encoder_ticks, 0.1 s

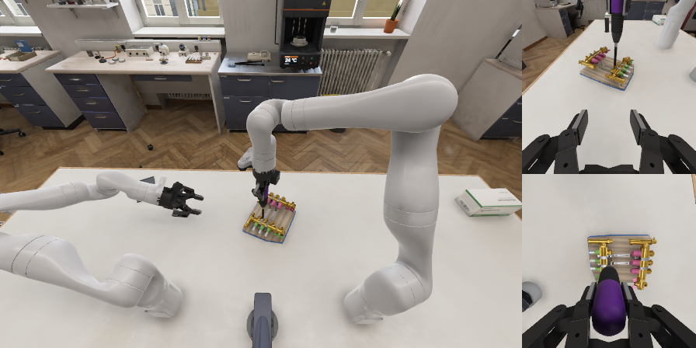R joints 21 30 -40 88 20 69 1, 377 6 234, 0 0 -100, 91 -42 0, 35. L joints -79 75 -74 122 16 41 89, 376 274 141, 8 -87 -49, -100 -9 0, 60. Camera -81 2 826, 68 2 -73, 3 -100 0
2287,2387,1598,3053,2271,2833,2063,35,1145,2901,1205,3436,2235,2520,3062,60

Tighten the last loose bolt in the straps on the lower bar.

2287,2386,1598,3052,2271,2834,2063,0,1145,2900,1205,3436,2234,2520,3062,60
